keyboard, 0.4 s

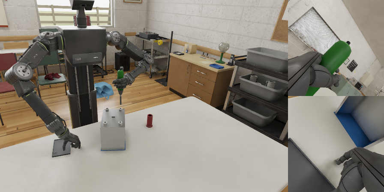R -377 772 845, -15 98 -8, 88 17 44, 47, tips 12 -2 104, 12 81 104, 5 36 62, -8 34 56, -18 32 50. L -154 415 1020, -73 -10 -68, -68 24 69, 0, tips 13 -45 102, 17 -64 105, 4 -38 104, -10 -50 102, -24 -52 91. Base. Camera 791, 2 44 90, 100 -5 0

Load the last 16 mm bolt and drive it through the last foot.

R> a3 r1 w10
